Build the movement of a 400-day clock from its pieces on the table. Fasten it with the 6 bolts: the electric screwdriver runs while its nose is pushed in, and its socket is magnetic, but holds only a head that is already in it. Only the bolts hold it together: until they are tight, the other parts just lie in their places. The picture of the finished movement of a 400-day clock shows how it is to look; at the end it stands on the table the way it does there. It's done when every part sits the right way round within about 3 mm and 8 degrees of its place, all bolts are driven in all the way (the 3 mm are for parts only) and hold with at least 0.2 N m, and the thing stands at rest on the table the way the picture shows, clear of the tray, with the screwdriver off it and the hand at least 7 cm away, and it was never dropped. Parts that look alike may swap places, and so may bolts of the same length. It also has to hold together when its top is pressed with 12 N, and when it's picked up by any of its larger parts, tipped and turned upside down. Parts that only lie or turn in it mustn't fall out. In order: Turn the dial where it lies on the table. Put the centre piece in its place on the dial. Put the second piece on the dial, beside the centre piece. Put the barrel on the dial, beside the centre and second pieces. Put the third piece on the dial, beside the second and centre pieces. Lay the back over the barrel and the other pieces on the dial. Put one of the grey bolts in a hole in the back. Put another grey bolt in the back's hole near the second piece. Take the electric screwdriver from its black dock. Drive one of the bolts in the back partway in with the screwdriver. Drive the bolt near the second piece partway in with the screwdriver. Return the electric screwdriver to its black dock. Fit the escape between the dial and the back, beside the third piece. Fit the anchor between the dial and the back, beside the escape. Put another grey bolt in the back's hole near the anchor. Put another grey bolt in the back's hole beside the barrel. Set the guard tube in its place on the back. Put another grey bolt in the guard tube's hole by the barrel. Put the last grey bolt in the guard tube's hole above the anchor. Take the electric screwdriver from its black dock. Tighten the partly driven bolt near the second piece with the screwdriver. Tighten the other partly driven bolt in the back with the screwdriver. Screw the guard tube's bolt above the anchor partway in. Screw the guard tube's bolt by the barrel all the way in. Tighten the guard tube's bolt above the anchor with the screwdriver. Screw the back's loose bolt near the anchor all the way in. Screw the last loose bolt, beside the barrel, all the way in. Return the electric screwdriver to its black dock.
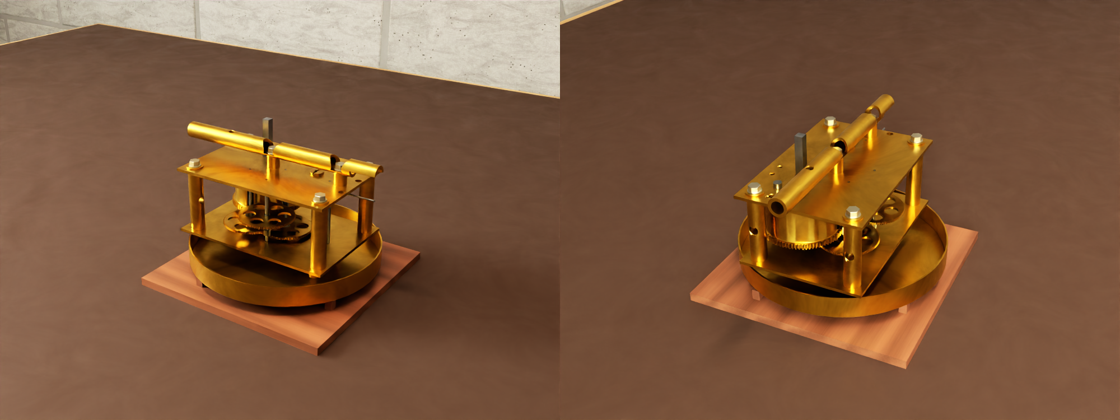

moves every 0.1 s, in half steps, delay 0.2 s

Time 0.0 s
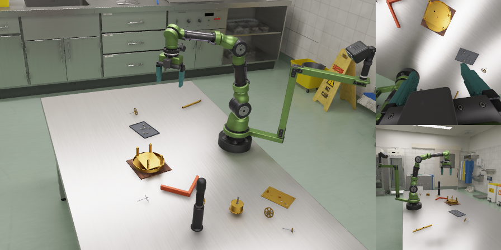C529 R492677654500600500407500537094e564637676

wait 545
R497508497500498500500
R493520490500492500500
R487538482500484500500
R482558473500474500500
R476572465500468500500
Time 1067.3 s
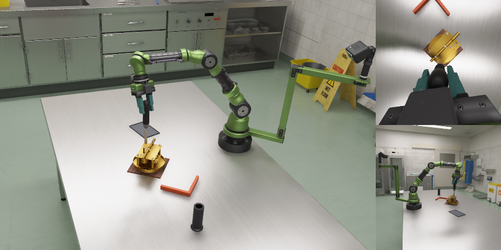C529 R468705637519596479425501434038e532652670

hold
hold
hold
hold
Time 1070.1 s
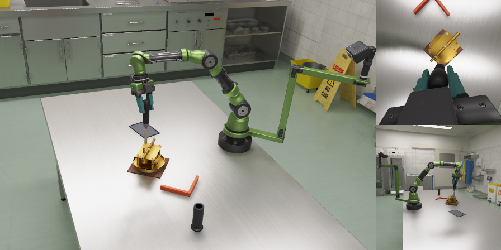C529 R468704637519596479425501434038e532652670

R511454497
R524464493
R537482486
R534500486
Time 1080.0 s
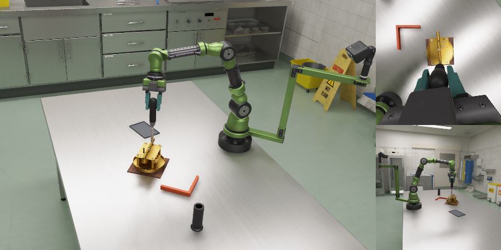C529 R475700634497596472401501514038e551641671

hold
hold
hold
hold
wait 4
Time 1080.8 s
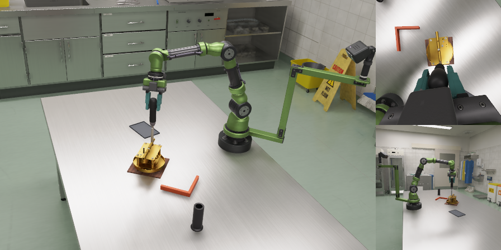C529 R475700634496596472401500515038e552641671

R503500500
R504500499
hold
R501500499
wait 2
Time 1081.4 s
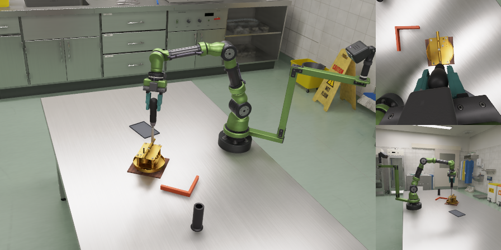C529 R475700634496596473401500515038e552641671

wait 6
R500502500
hold
R500506500
R501508499
R501510499
hold
hold
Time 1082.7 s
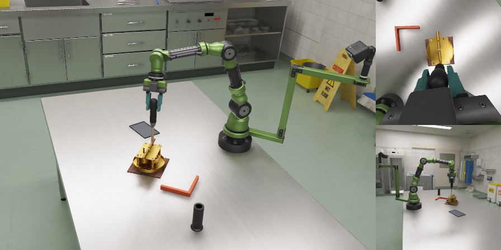C529 R475701634496596473401500515038e552641671

hold
hold
hold
hold
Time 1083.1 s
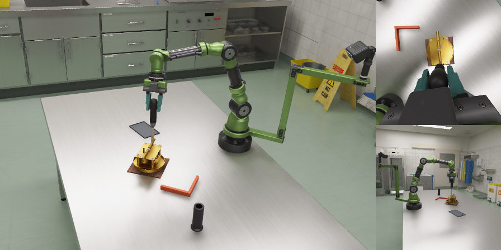C529 R475701634496596473401500515038e552641671

hold
hold
hold
hold
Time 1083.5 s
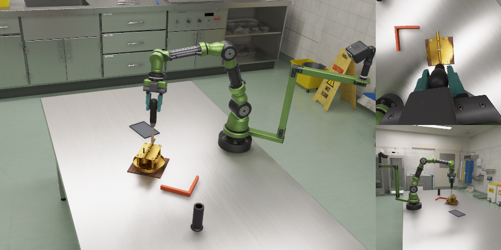C529 R475701634496596473401500515038e552641671

hold
hold
hold
hold
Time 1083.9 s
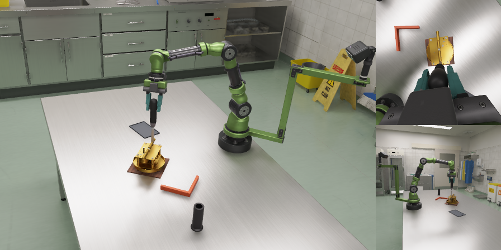C529 R475701634496596473401500515038e552641671

hold
hold
hold
R500502500
R500496500
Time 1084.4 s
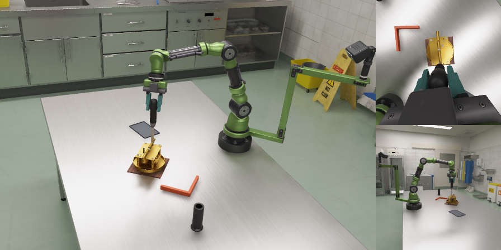C529 R475701634496596473401500515038e552641671

R500488500
R503474500
R503462497
R499464493
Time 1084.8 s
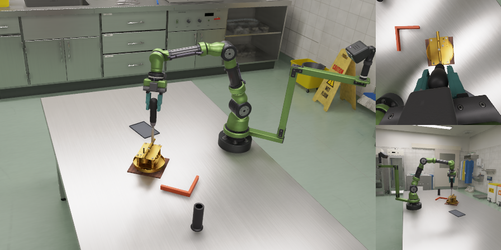C529 R475700634496596473401500515038e552641671

R497472492
hold
hold
R500498500
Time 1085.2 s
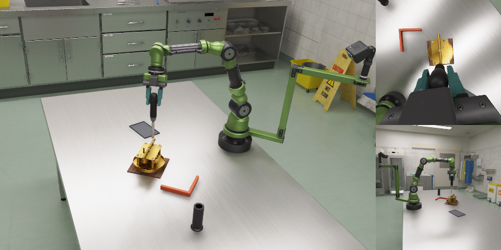C529 R475693632496596472401501515038e552641671

hold
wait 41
R499498499
R497500494
R496500487
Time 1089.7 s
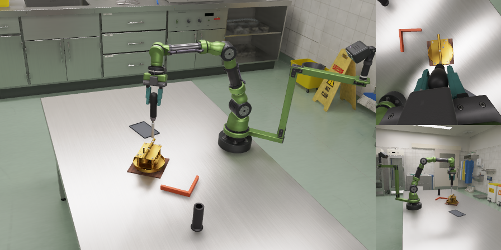C529 R475693632496596472401501515038e552641671

R494502477
R492506469
R487510456
R486510452
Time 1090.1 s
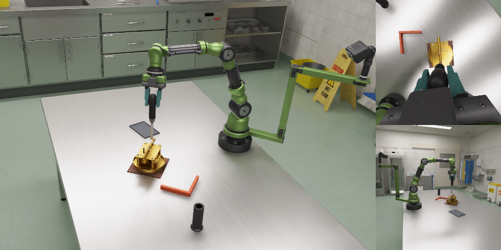C529 R474694629496596473401501515038e550642670

R490514467501502501500
R494514483
R499508493
hold
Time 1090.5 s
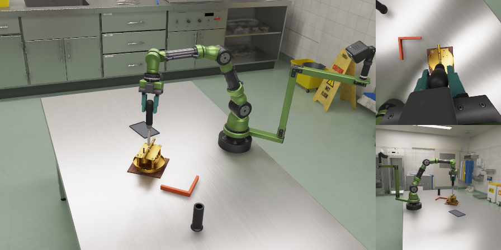C529 R472697621496596473401500516038e546644666

hold
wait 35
R499498499
R497500494
R496500484
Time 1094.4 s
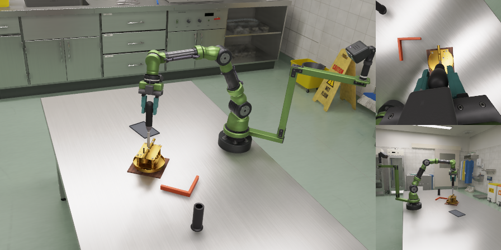C529 R472697620496596473401500516038e546644665

R496500473
R493500465
R490500462
R490502459
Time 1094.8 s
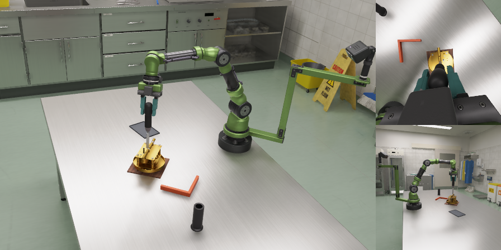C529 R471698617496596473401500516038e544645664

R490500456
R490498456497500500500
R489498458
R490500462
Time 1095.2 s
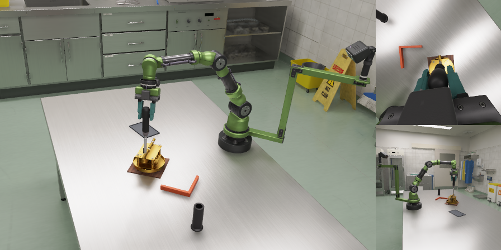C529 R469698608496596473401500516038e540649659

R493504473
R496510482
R497512492
R499510499
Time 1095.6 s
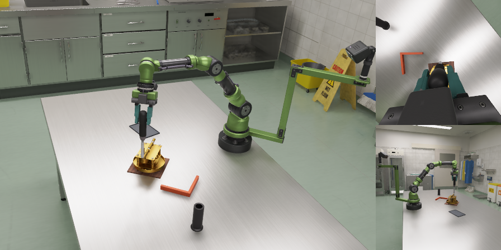C529 R467699600496596472401500516038e536653654

hold
hold
hold
hold
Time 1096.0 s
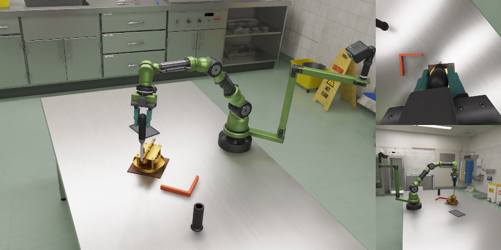C529 R466701599496596472401500516038e535654654

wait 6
R503500503
R503500506
hold
R500498503
hold
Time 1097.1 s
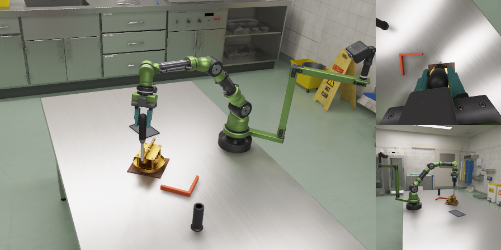C529 R467701599496596472401500516038e536653654

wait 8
R501498501
hold
R501498501
hold
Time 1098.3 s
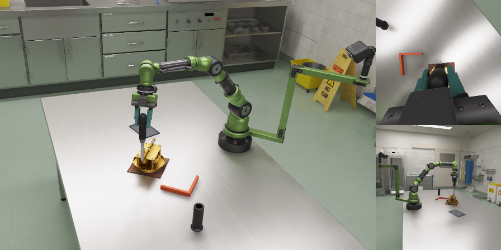C529 R467701600496596472401500516038e536653655

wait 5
R499500499
hold
hold
hold
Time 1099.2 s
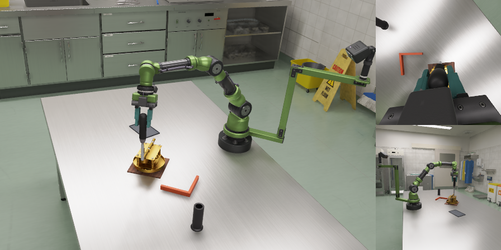C529 R467701600496596472401500516038e536653655

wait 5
R499498499
R499494499
R500486500
R500480500
R501480499
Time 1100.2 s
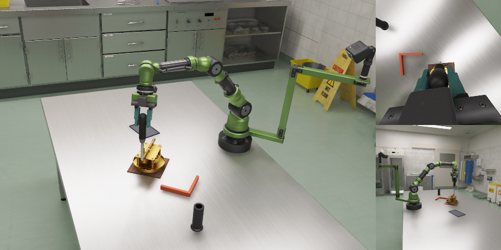C529 R467701599496596472401500516038e536653654

R501488499
hold
R500498500
hold
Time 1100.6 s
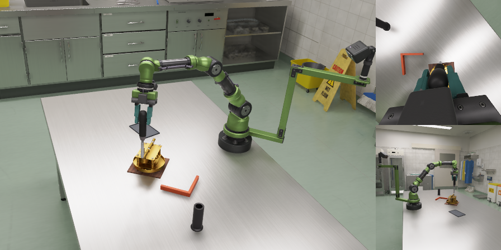C529 R467698599496596472401500516038e536654654

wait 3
R500494500
R499488501
R500486508
R506488525
R510492541
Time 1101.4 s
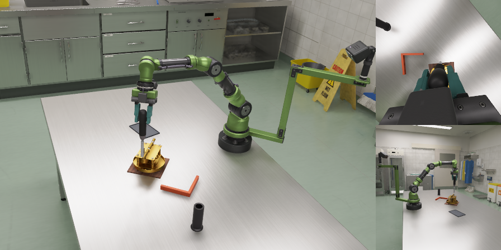C529 R467696599496596472401500516038e535654654

R515496555
R517498565
R515498567
R510502558501500499500
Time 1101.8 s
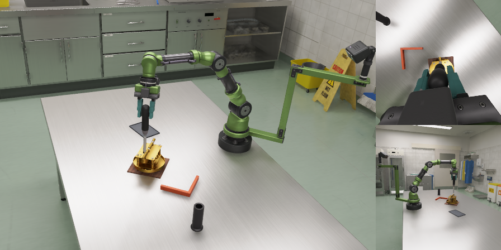C529 R469695609496596472401500516038e540649659

R506510540
R503512523
R501508510
hold
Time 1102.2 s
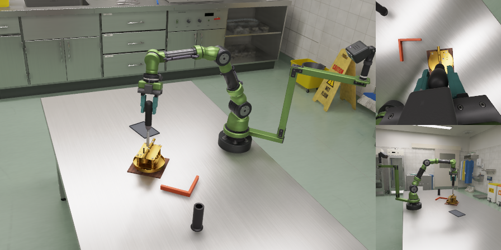C529 R471697620496596472401500515038e545645665

hold
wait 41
R499498493
R497496486
R497496475
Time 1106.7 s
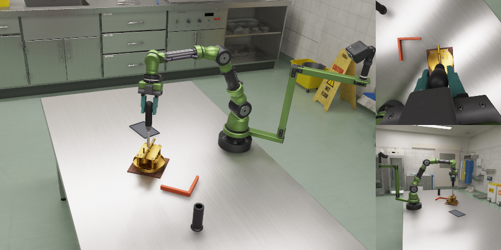C529 R471698621496596473401501516038e545644666

R494498463
R492500458
R490502459
R490500459
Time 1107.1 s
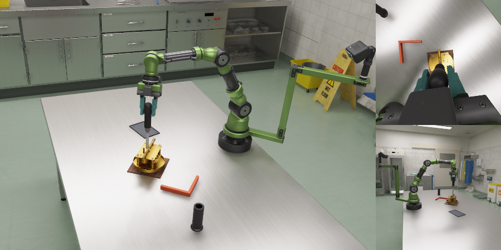C529 R470697615496596473401501516038e543646663

R492498458
R490498456
R490500459
R493504467
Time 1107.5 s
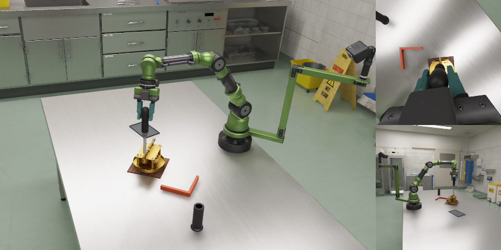C529 R468698606496596473401501516038e539650658

R496508479
R499512490
R501512499
R501508501
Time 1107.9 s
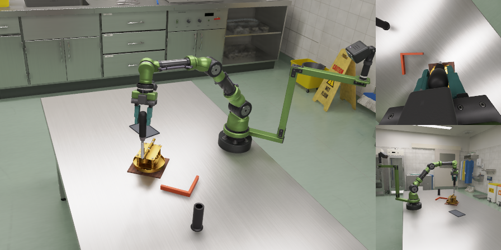C529 R467699599496596473401501516038e535654654

hold
hold
hold
hold
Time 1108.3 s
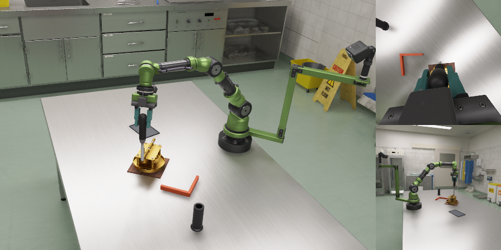C529 R467701599496596473401501516038e536654654

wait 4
R501498501
R503498506
hold
R500498503
hold
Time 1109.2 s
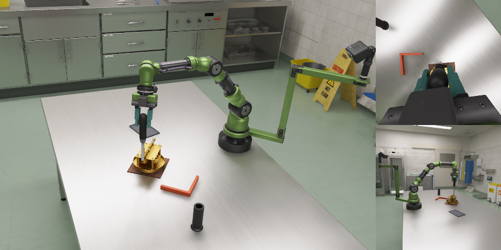C529 R467701599496596473401500516038e536653654

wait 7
R501498501
hold
R500498503
hold
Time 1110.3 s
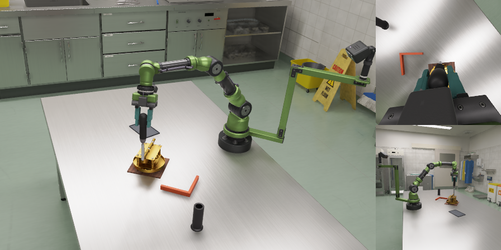C529 R467701600496596473401501516038e536653654

hold
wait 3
R501498499
hold
R501500499
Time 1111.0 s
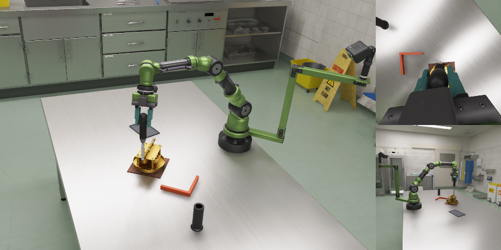C529 R467701600496596473401501516038e536653655

R501500499
R500498497
hold
hold
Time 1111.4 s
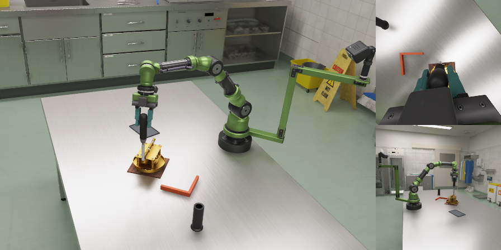C529 R468701599496596473401501516038e536653655

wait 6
R499492501
R499486501
R500486500
R503486500
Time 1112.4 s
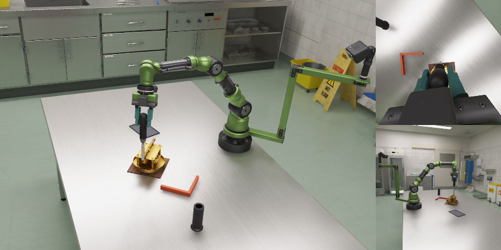C529 R467700599496596473401501516038e536653654

hold
hold
hold
hold
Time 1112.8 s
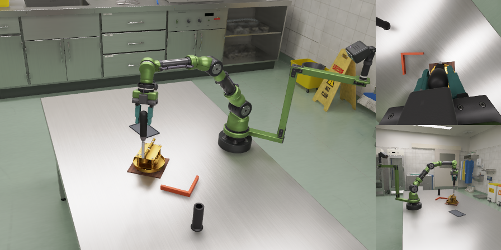C529 R468698599496596473401501516038e536653654

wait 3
R500494500
R500488500
R500484503
R501484510
R504488527
R510494544
